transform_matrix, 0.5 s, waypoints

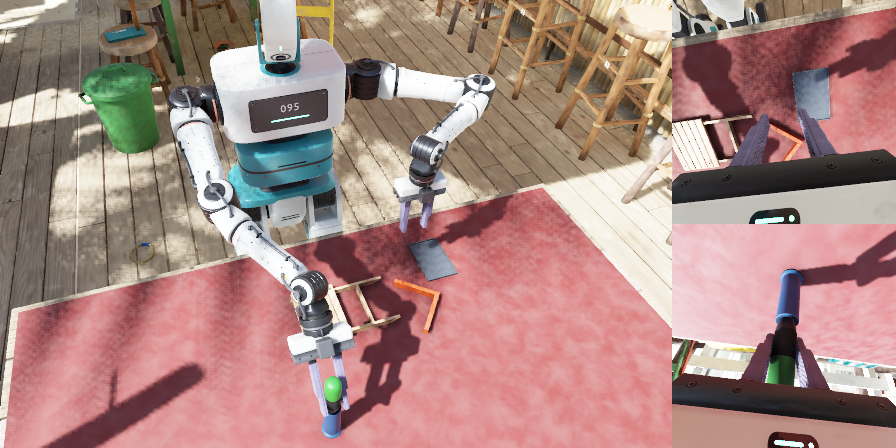R 786 -88 148, 64 0 -76, -1 100 0, 35. L 369 280 168, 1 0 -100, 0 100 0, 50. Base. Camera 1231 -249 1186, -66 23 -72, 32 95 1
right matrix: -0.765 -0.006 0.644 0.786 -0.005 1.000 0.004 -0.088 -0.644 -0.001 -0.765 0.148; gripper: 0.035
left matrix: -1.000 0.004 0.007 0.369 0.004 1.000 -0.004 0.280 -0.007 -0.003 -1.000 0.168; gripper: 0.050
base: 0.000 0.000 0.000

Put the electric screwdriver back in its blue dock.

right matrix: -0.764 -0.006 0.645 0.787 -0.006 1.000 0.003 -0.089 -0.645 -0.001 -0.764 0.147; gripper: 0.070
left matrix: -1.000 0.003 0.006 0.369 0.003 1.000 -0.005 0.280 -0.006 -0.005 -1.000 0.168
